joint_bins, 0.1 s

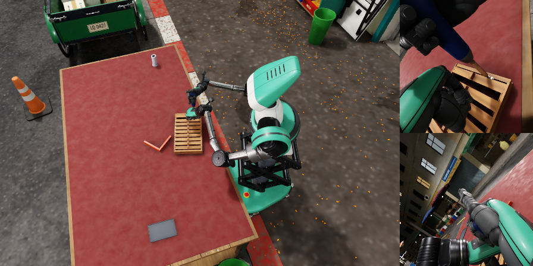R joints 10 33 7 106 123 -62 16, 469 -175 231, -22 97 10, 97 21 7, 0, tips 67 94 80, 21 44 81, 5 37 76, -12 35 70, -28 43 74. L joints 62 3 -69 91 26 -78 43, 481 -166 63, 0 0 -100, -85 53 0, 0, tips 21 -44 80, 17 -47 124, 6 -43 74, -9 -40 66, -23 -39 60. Torso joints 204. Base. Camera 374 983 1579, 3 -56 -83, -100 -3 -2

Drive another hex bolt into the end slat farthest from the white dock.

128 128 128 128 128 128 127 0 128 128 128 128 128 128 128 128 128 128 128 128 128 128 128 128 128 128 128 128 128 128 0 128 128 128 128 128 128 128 128 128 128 128 128 128 128 128 128 128 128 128
